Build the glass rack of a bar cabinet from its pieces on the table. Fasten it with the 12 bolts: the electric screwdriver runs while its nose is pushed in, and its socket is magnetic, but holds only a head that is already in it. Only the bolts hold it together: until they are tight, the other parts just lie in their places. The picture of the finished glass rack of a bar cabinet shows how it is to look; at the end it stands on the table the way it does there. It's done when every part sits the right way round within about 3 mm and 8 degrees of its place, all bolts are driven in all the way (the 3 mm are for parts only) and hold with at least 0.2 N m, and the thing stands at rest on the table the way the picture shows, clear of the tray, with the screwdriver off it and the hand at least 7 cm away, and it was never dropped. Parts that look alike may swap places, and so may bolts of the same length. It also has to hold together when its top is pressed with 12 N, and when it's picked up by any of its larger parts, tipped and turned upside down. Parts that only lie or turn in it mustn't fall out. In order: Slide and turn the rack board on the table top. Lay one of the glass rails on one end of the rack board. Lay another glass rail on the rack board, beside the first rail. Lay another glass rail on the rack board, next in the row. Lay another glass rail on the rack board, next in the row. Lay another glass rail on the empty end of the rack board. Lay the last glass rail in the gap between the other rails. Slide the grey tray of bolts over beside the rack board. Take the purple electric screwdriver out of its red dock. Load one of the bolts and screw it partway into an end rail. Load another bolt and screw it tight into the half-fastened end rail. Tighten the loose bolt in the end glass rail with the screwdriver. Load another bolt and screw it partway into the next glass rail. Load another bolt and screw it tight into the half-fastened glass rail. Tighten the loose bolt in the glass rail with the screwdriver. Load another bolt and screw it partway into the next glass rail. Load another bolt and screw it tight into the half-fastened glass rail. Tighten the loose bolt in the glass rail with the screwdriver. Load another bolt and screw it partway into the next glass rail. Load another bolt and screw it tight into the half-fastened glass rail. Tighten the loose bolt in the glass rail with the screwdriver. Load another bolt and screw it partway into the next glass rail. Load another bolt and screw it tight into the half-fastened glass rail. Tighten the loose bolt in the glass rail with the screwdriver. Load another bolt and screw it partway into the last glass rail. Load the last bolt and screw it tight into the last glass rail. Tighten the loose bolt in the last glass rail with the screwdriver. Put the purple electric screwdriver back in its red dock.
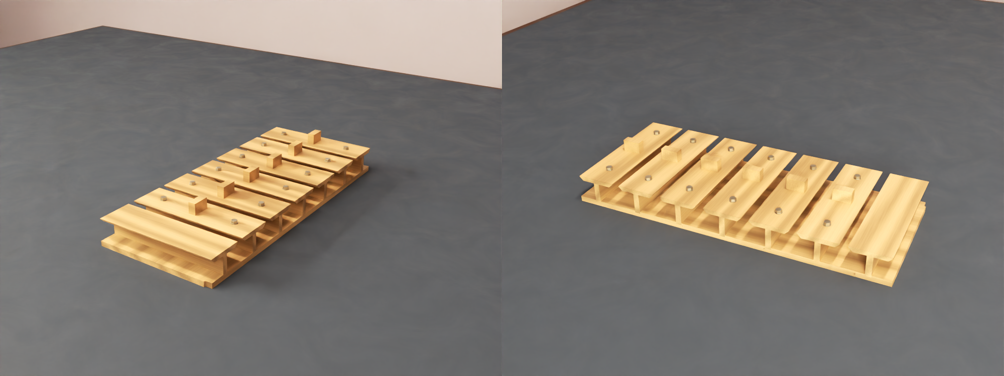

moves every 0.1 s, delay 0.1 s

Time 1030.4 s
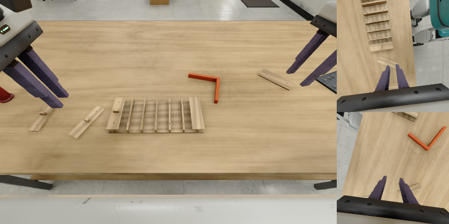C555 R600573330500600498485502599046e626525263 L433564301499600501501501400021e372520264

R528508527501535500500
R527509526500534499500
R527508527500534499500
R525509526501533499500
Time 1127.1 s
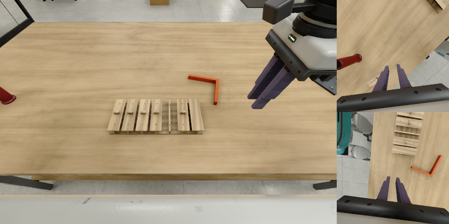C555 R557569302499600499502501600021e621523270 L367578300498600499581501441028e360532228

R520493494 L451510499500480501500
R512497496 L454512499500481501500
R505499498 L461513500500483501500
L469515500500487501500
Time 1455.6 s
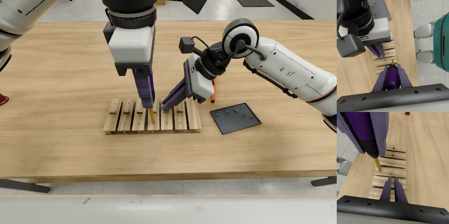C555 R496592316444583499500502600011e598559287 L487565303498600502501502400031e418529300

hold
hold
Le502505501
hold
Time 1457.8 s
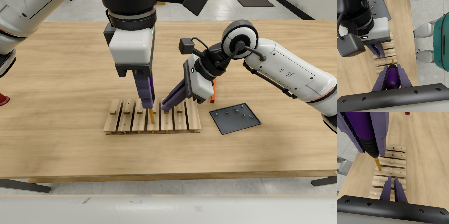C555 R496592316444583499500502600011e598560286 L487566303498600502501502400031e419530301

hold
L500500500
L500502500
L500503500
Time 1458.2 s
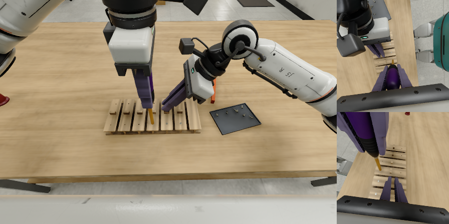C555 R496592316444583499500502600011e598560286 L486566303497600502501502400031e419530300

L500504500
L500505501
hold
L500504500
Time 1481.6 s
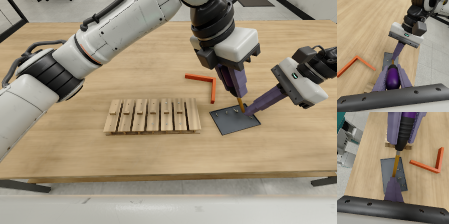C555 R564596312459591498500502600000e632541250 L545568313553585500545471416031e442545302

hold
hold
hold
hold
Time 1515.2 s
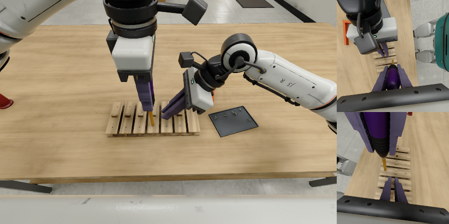C555 R496597311444583498500502600011e600560285 L486568303497600502501502400031e417529300

R511489499503492498500 L500495500e499493498
R520490500505486497503 L502491500500499499500e498488498
R531494500507479495500 L506487502499497496500e496484497
R539497500509473493500 L511485503498494493500e494482496
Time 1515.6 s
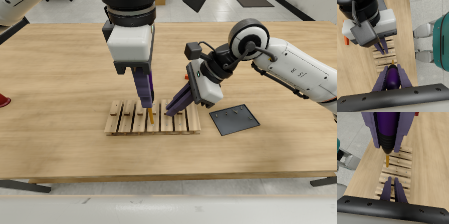C555 R503591311448585495484496599011e603556284 L487564303499600501502501400031e416522299

R544503500510470492495 L520488507497489488500e491485494
R545503502511468492500 L528489511495484483500e490493495
R546503501511467492500 L535491512494480479500
R545503502511467491504 L539494513494478476500
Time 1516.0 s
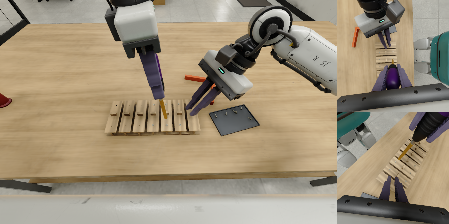C555 R520592312460591489446487583014e608553282 L495560306515599497517495402031e413518297

R545504502511467491500 L536495513494479477500
R546504503511468491500 L529495511495483481500
R546504503511468492500 L520495508496488486500
R546503504511467492500 L513497505498492491500
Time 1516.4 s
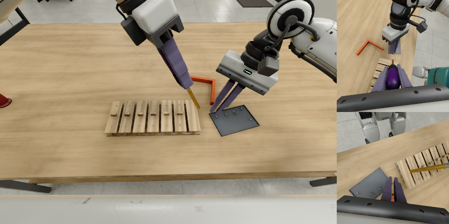C555 R540593313477597489412484545008e613549278 L510557312546589498541477412031e410526297

R545503505511467491500 L506498503499496496500
R544503505511468491500
R539502505510472492500
R533501504508476494500
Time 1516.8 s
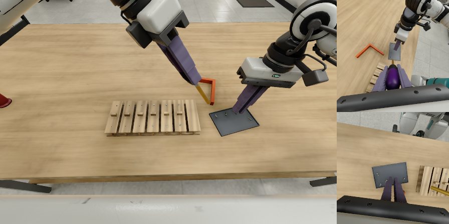C555 R562595316494600500401494491008e622546268 L513557313553585500546471416031e409529297

R524500503506483496500
R515500501504490497500
R506500500502495498500
R502501500
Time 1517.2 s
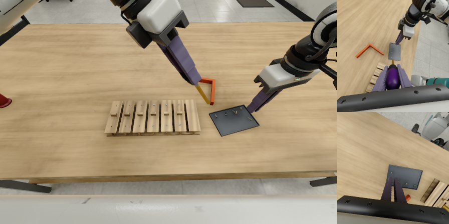C555 R570595317498600507405500469008e625544263 L513557313553585500546471416031e409529297

hold
R500500500
hold
hold
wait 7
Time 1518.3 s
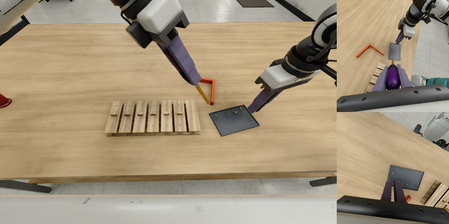C555 R571595318499600507405501468008e625544262 L513557313553585500546471416031e409529297

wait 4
R500502500
R500506500
R500512500
R501517500500501500500
R501519500
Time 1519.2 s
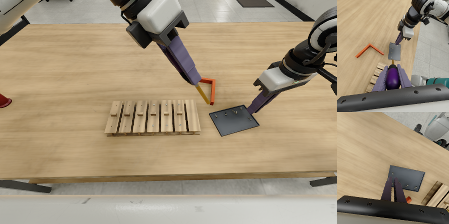C555 R571597318499600507405501468008e626545262 L513557313553585500546471416031e409529297

R500516500
R500512500
R500508500
R500504500
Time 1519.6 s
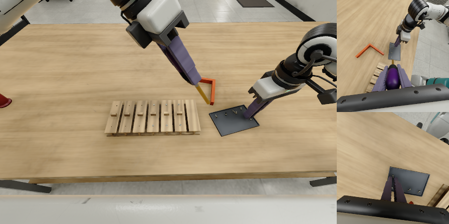C555 R571605317499600507405501469008e626547261 L513557313553585500546471416031e409529297

hold
R500501500500500500497
hold
hold
hold
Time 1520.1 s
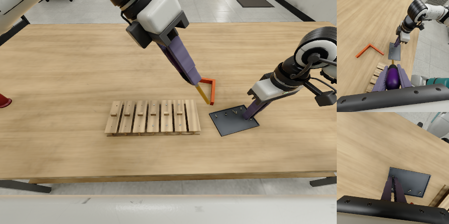C555 R571605318499600507405501469003e626547261 L513557313553585500546471416031e409529297

R500501500500500500497
hold
hold
hold
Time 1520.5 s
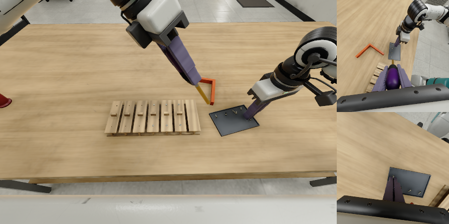C555 R571605318499600507405501469002e626547261 L513557313553585500546471416031e409529297

hold
hold
hold
Re498508500
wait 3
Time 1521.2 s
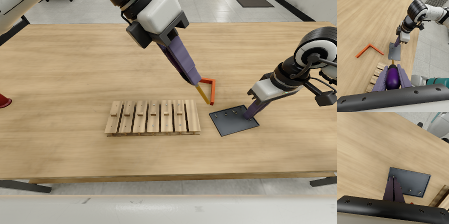C555 R571605318499600507405501469002e625550261 L513557313553585500546471416031e409529297

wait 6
R500498500
R500495499499501501500
R499492499498505502500
R499491499496510503500
R498492498492517505500
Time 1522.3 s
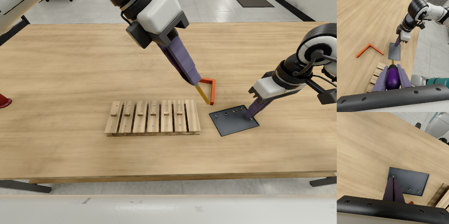C555 R571604317498600506404500472002e625549261 L513557313553585500546471416031e409529297

R497494496490524507500
R496497496488529509500
R495499496487531510500
R495500496486532510500
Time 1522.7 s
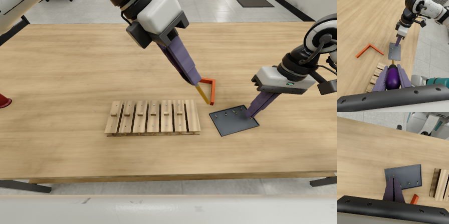C555 R570601316488599494401488507002e625549262 L513557313553585500546471416031e409529297

R495499496486532510500
R495498497487532510500 L505500500
R495498497487532509500 L511501500
R495499498487531510500 L522503500
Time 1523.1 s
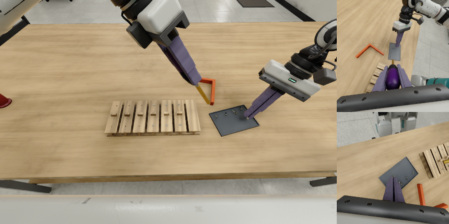C555 R567601313465592484423481560002e627550257 L515557313553585500546471416031e411529298

R494499500487532510500 L532504501e526495508
R495499500486532510500e509495481 L540506501
R495497500486531510500 L543506501
R496497501488529509500 L538508500
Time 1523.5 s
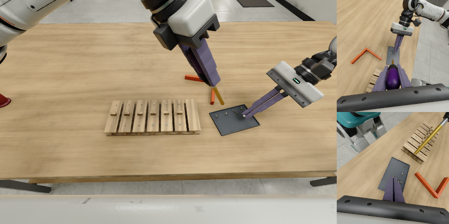C555 R565600312447584487457487590002e630549251 L527558313553585499546471416031e420527300

R497499500490525508500 L530511500
R498499500492519506500 L519509501
R498499500495512504500 L510506501
R499500500498505502500 L503503501
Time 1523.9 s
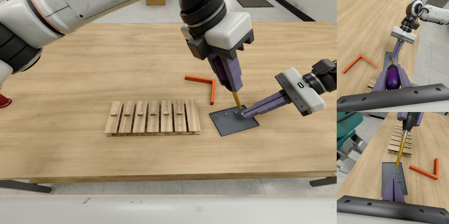C555 R563599312434575497495500600002e633546243 L541563314553585500546471416031e432528302

R500500500 L500501500
R500500500500500500500
hold
hold
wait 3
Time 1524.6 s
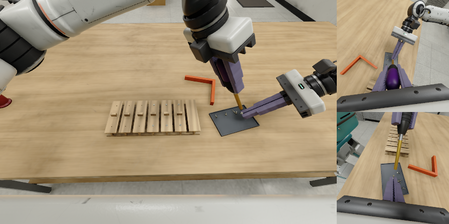C555 R563599312433574499500501600002e633545242 L541564314553585500546471416031e433528302

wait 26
L501501500
L502503500
L503506499
L504509499
L505510499
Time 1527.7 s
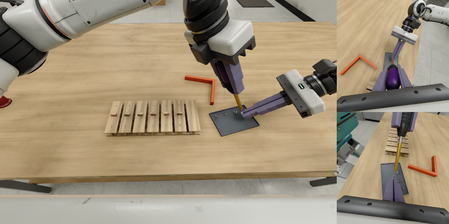C555 R563599312433574499500501600002e633545242 L542566314553585500546471416031e434530303

L505508499
R500499500 L504505500
L502503500
L501502500504506500500
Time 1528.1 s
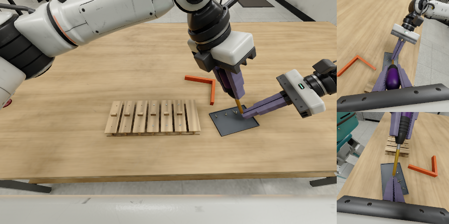C555 R563599312433574499500501600002e633545242 L545570313553585500546471416031e435531303

L500500500510515500500
L500500500513519500500
L500500500514520500500
L500500500514521500500
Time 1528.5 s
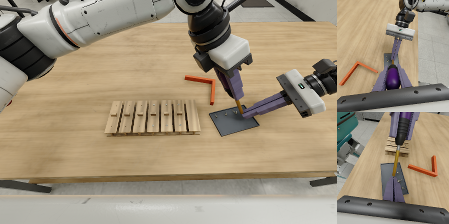C555 R563599312433574499500501600002e633545242 L545570313553585500526484405031e435532303

L500500500514521500500
L500500500514520500500
L500500500514520500500
L500500500514520500500
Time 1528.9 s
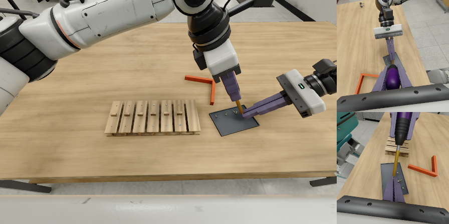C555 R563599312433574499500501600002e633545242 L545570313554584501494505400031e435533303

L501500500514520500500
L500499500514520500500
L500499500513520500500
L500499500510514500500
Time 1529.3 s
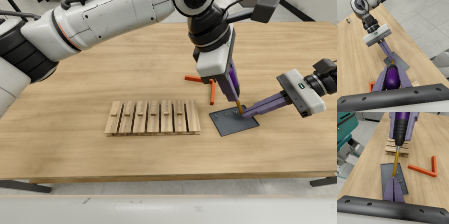C555 R563599312433574499500501600001e633545242 L545570313554584502464525410031e435534303

L501500500504506500500
L501500500497495500500
L501500500490485500500
L500499500487480500500
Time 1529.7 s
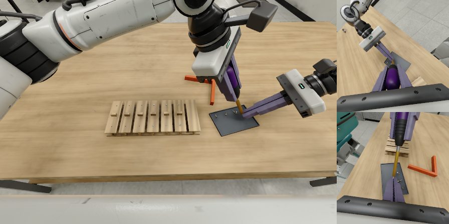C555 R563599312433574499500501600002e633545242 L545570313554584502462527411031e436534303

L500499500486479500500
L500499500486479500500
L500500500487480500500
L500500500487480499500
